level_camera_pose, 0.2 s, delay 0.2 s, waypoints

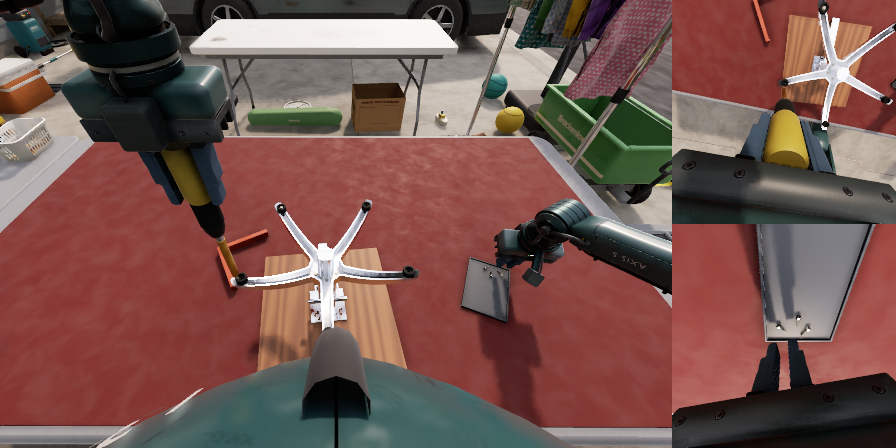R 400 564 401, 5 96 27, -99 1 16, 12. L -153 209 243, 0 100 -1, 100 0 -1, 34. Base. Head 0 47. Camera 605, 0 73 68, 100 0 0
R600641350505596527401501516012 L462552311500600499600500499034 B500500500 E500500

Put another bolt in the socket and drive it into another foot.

R600641350505596526401500517012 L461555314500600499600500498000
